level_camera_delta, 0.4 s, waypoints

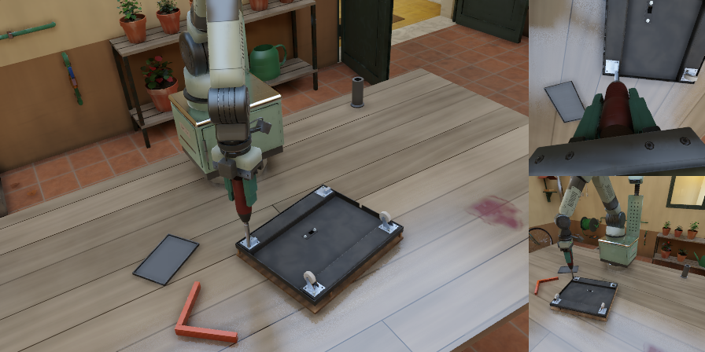R -107 673 866, 0 100 0, 86 0 -51, 35. Camera 869, -5 58 81, 100 9 0

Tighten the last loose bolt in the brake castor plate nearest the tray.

R500505500499500500465
